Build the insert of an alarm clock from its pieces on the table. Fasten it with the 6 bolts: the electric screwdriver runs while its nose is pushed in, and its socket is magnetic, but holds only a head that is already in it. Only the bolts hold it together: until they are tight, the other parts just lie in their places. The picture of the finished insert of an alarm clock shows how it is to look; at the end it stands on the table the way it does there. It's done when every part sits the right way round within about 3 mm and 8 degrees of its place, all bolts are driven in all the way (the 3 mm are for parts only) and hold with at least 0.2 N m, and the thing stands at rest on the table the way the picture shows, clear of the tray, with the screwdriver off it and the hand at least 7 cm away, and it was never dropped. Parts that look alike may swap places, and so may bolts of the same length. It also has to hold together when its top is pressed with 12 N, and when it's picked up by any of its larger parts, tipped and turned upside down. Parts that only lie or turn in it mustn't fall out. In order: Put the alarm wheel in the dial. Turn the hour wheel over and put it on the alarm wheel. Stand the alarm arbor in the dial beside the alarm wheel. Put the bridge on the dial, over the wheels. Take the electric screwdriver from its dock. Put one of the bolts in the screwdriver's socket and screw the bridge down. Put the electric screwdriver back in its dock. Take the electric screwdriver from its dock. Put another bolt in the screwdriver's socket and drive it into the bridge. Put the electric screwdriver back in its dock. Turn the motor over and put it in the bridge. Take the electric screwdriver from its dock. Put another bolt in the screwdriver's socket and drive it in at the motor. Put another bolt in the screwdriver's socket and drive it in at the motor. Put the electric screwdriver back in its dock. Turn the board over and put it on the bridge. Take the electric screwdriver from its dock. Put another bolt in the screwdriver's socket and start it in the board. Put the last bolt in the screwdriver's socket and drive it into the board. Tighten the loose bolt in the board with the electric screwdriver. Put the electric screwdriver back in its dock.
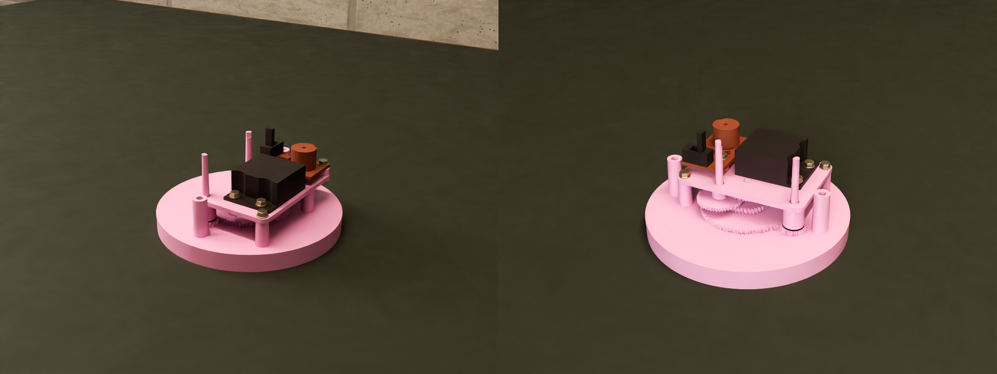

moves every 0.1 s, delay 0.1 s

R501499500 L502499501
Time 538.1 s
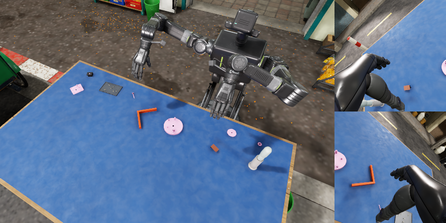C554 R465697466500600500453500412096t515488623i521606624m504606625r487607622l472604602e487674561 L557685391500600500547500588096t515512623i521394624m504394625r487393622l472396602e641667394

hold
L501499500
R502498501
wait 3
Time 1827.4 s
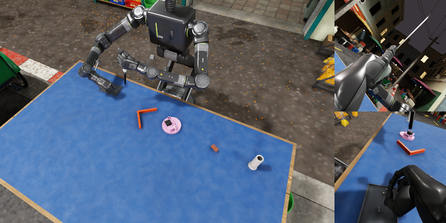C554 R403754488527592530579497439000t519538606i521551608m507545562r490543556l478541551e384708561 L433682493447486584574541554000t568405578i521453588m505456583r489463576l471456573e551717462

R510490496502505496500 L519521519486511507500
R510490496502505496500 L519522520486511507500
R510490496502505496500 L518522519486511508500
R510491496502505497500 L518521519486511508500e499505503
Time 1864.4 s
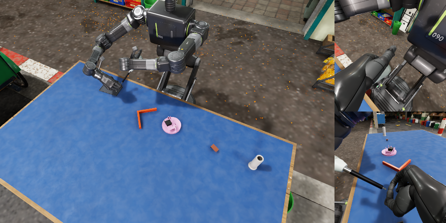C554 R420739479557577528555489417000t518539606i519551608m507543570r490541562l478540557e384709561 L461717512570564533549491413000t567405578i521453587m505457583r489463576l471457572e512675461

hold
hold
hold
hold
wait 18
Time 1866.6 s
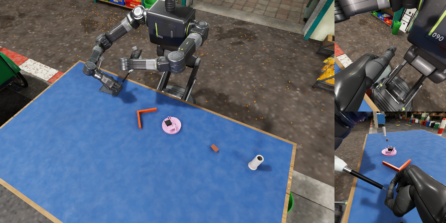C554 R420739479557577528555489417000t518539606i519551608m507543570r490541562l478540557e384709561 L461717512570564533549491413000t567405578i521453587m505457583r489463576l471457572e512675461

hold
hold
hold
hold
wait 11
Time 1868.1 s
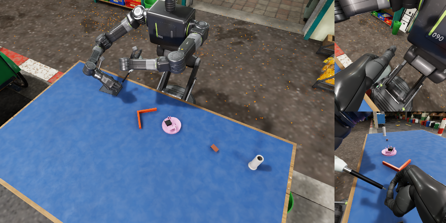C554 R420739479557577528555489417000t518539606i519551608m507543570r490541562l478540557e384709561 L461717512570564533549491413000t567405578i521453587m505457583r489463576l471457572e512675461

hold
hold
hold
hold
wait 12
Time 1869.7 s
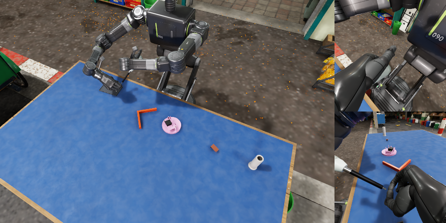C554 R420739479557577528555489417000t518539606i519551608m507543570r490541562l478540557e384709561 L461717512570564533549491413000t567405578i521453587m505457583r489463576l471457572e512675461

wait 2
Rt500501500i501498499
Rt500506497i501494496 L502498501
R501498500t501513493i502488492m500500499r500500499l501500498 L504497502
R499496500t503519488i504484487m500500497r500500497 L505496504
R498493499i504484488l500501498 L506494506
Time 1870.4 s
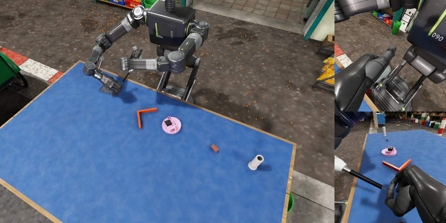C554 R420739479557577528555489417000t518540606i520549607m507543569r490541561l479540556e384709561 L462717512570564533548491413000t567405578i521453587m505457583r489463576l471457572e513675460

R496490497t503519487m500500497r500501497l500500498 L507492507
R494488496r500500498l500500498 L508491507
R497490496t503514497i502489497r500500499l500500499 L508492502501499501500
R503495495499500501500t501491516i497514517m499500502r500499503l501499502 L506494495502497502500
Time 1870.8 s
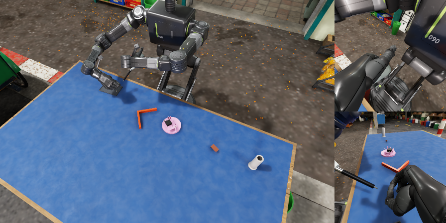C554 R417735478557577528555489417000t518540606i519550607m507544566r490541558l479540553e384708559 L464714515570564533549491413000t567405578i521453587m505457583r489463576l471457572e515674459

R509498493t493459518i495546518m499500508r500499507l500499503 L506494487504493502500
R513500491498499502500t497453513i495551511l500499503 L507494481506489502500
R517500488497499503500t499464503i499535501r500500504 L509494475508486502500
R519500485497499503500t502481498i501515498m500500502r500500502l500500502 L511494472509484502500
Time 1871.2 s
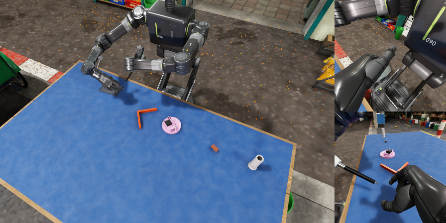C554 R421735475555579527556489418052t514502626i514595626m506543573r490540564l478539556e385708556 L466712509564562545559498419000t567405578i521453587m505457583r489463576l471457572e525676455

R522500483496499503500i501506499 L512493472509483503500
R525501482496499503500l500500502e508500485 L511493473509483503500
R526501482495499504500 L510493473509484502500
R526501481495499504500l500500502 L509493472510484502500
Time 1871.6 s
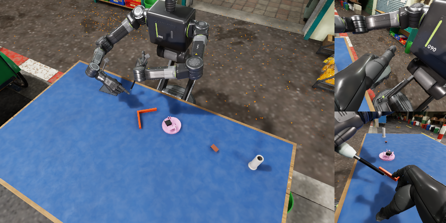C554 R430736467551583523557487419069t516490624i515604624m506543574r490540566l478539558e389708550 L470710498548556567576511436000t567405578i521453587m505457583r489463576l471457572e541680451

R526501481495499504500 L510493473510484503500
R526501480496499503500 L511494473509483503500
R526499479496499503500l501500500 L512493474509483502500
R526498478495499504500 L511493474509484502500
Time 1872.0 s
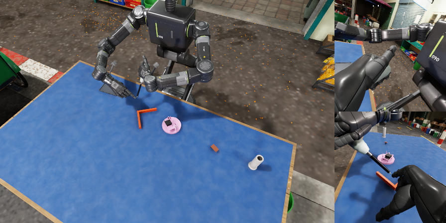C554 R440737458547586519560485421069t516490624i515604624m506543574r490540566l478539560e394709541 L473707487528546584589521459000t567405578i521453587m505457583r489463576l471457572e556684451

R526498478495500504500 L510492474509484503500
R526500479495499504500e515496479 L510492474509483503500
R525502479495499504500 L510492475509483502500
R523503480495499504500 L510493476509484502500
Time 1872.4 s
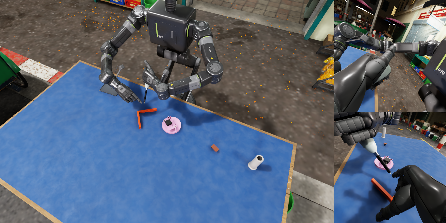C554 R451738448541590514562483423069t516490624i515604624m506543574r490540566l479539560e400708533 L476704475505534594595528485000t567405578i521453587m505457583r489463576l471457572e568688452

R524503481495499504500 L510492476510484502500
R523501481495499503500 L510492476510484502500
R524501481495499503500 L511492476509483502500
R525502481495499504500 L511494476509483502500
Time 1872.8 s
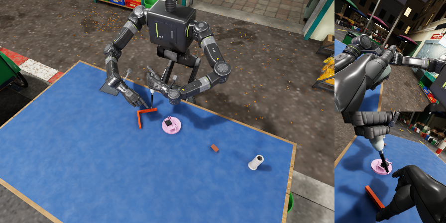C554 R460739439537593509564482425069t516490624i515604624m506543574r490540566l479539560e408707525 L479700465482519596594531512000t567405578i521453587m505457583r489463575l471457572e579690456

R525501482495499504500 L511493476509484502500
R525500482495499504500 L510492475509484502500
R524501482495499503500e522492483 L510491476509483502500
R524502481495499503500 L510492477509483502500r500499494
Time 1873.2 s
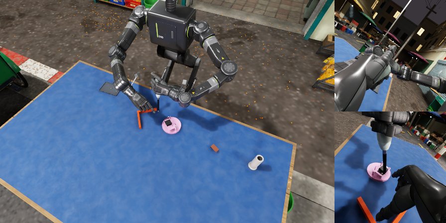C554 R471740430531595503567481428069t516490624i515604624m506543574r490540566l479539560e418705518 L483697453459505591588530538000t567405578i521453587m505457583r489463575l471457572e588692460

R524502481495500504500 L510491477509483502500
R524501482495500504500e526487484 L509490477509484502500
R521501485496499503500 L509491476510484502500
R517501488497499503500e520486488 L509492476509483502500
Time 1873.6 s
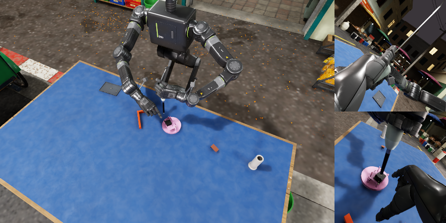C554 R481742422526597498568480430069t516490624i515604624m506543574r490540566l479539560e428700511 L486694442438491578575525562000t567405578i521453587m505457583r489464575l471458572e595692464

R514504494497499502500 L509494478509484502500
R510504500e505496497 L508493480509485502500
R508506506 L506499485507488501500
R506507510e493498502 L503508492504492500500
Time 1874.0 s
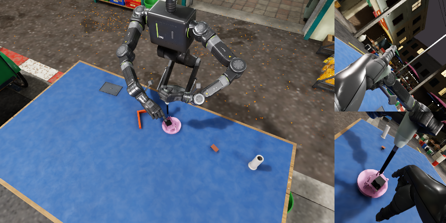C554 R486744419524597495570480431069t516490624i515604624m506543574r490540566l479539560e431698510 L489691431423479560558517580000t567405578i521453587m505457583r489464575l471458572e600693468

R505507511 L500515497
R503504509 L499516499
R502502506e497498501 L499511501
L500504502
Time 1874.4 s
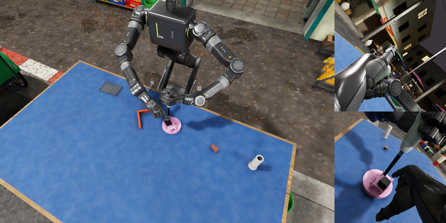C554 R488747422524597495570479431069t516490624i515604624m506543574r490540566l479539560e427698511 L490698429420478556554515583000t567405578i521453587m505457583r489464575l471458572e600696468

hold
L500498502499500499500
hold
L499498501
